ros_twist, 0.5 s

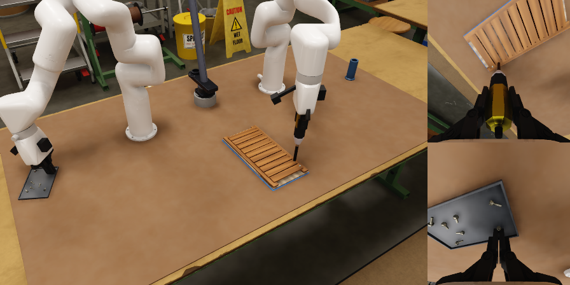R 122 -697 30, 16 16 -97, -71 71 0, 2. L 532 62 208, -1 1 -100, -87 50 1, 34. Camera 1214 -668 900, -67 39 -64, 51 86 -1

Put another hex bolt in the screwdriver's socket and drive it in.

right_twist: {linear: {x: 0.001, y: -0.010, z: 0.014}, angular: {x: 0.00, y: 0.00, z: 0.00}}
right_gripper: {position: 0.000}
left_twist: {linear: {x: 0.000, y: 0.000, z: -0.003}, angular: {x: 0.00, y: 0.00, z: 0.00}}
left_gripper: {position: 0.000}
